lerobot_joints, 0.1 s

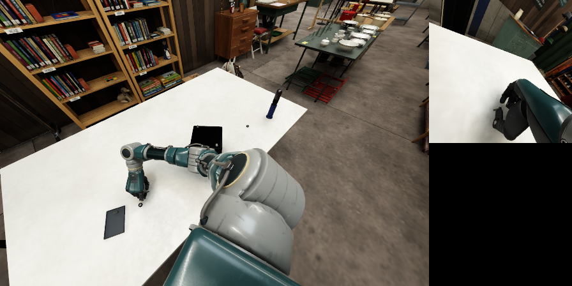R joints 35 25 -34 61 77 -95 -105, 491 -138 11, -4 6 -100, -49 87 7, 5, tips 17 32 107, 18 61 108, 6 44 74, -10 40 66, -22 39 59. Torso joints 760. Base. Head -64 52. Camera 87 -71 714, 27 -55 -79, -90 -44 0
{"j1.pos": 34.7, "j2.pos": 24.9, "j3.pos": -34.4, "j4.pos": 61.5, "j5.pos": 77.0, "j6.pos": -94.9, "j7.pos": -105.3, "grip.pos": 5, "thumb_x.pos": 17.5, "thumb_y.pos": 32.4, "thumb_z.pos": 106.7, "index_x.pos": 18.2, "index_y.pos": 61.3, "index_z.pos": 107.7, "middle_x.pos": 6.3, "middle_y.pos": 43.6, "middle_z.pos": 74.1, "ring_x.pos": -9.6, "ring_y.pos": 40.4, "ring_z.pos": 66.0, "little_x.pos": -21.6, "little_y.pos": 39.1, "little_z.pos": 59.4, "t1.pos": 760.3, "forward.pos": 0.0, "left.pos": 0.0, "turn_left.pos": 0.0, "pan.pos": -63.8, "tilt.pos": 52.1}

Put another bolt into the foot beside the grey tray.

{"j1.pos": 31.2, "j2.pos": 26.7, "j3.pos": -31.6, "j4.pos": 66.2, "j5.pos": 77.6, "j6.pos": -90.2, "j7.pos": -97.2, "grip.pos": 5, "thumb_x.pos": 17.6, "thumb_y.pos": 32.3, "thumb_z.pos": 105.8, "index_x.pos": 18.0, "index_y.pos": 60.5, "index_z.pos": 107.7, "middle_x.pos": 6.3, "middle_y.pos": 43.5, "middle_z.pos": 74.3, "ring_x.pos": -9.6, "ring_y.pos": 40.5, "ring_z.pos": 66.1, "little_x.pos": -21.5, "little_y.pos": 39.0, "little_z.pos": 59.4, "t1.pos": 759.9, "forward.pos": 0.1, "left.pos": 0.0, "turn_left.pos": 0.0, "pan.pos": -63.8, "tilt.pos": 52.1}
